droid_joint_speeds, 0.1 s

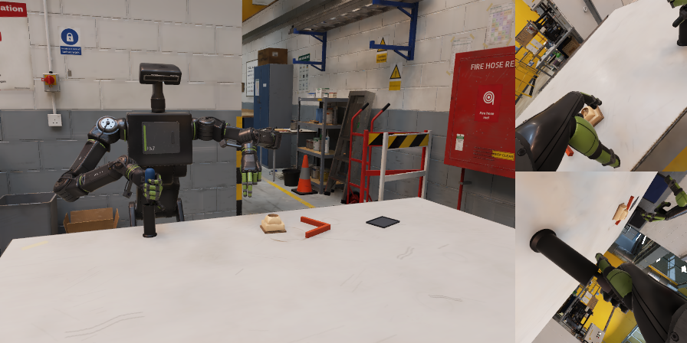R joints 38 31 -43 112 15 -49 -55, 597 -103 143, 95 -22 -22, 18 97 -18, 0, tips 64 97 78, 21 36 80, 5 34 78, -12 32 73, -28 42 73. L joints 69 65 -65 113 65 -66 32, 499 269 121, 0 0 -100, -97 26 0, 96, tips 15 11 123, 23 -104 125, 6 -104 125, -10 -40 66, -21 -40 60. Torso joints 324. Base. Camera 1832 -189 468, -92 35 -19, 35 94 1

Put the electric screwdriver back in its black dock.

[-0.01, 0.04, 0.01, 0.02, 0.03, 0.02, 0.00, 1.00, 0.000, 0.000, 0.000, 0.000, 0.000, 0.000, 0.000, 0.000, 0.000, 0.000, 0.000, 0.000, 0.000, 0.000, 0.000, 0.00, 0.01, 0.00, 0.01, 0.00, 0.00, 0.00, 0.00, 0.000, 0.000, 0.000, 0.000, 0.000, 0.000, 0.000, 0.000, 0.000, 0.000, 0.000, 0.000, 0.000, 0.000, 0.000, 0.000, 0.000, 0.000, 0.00]
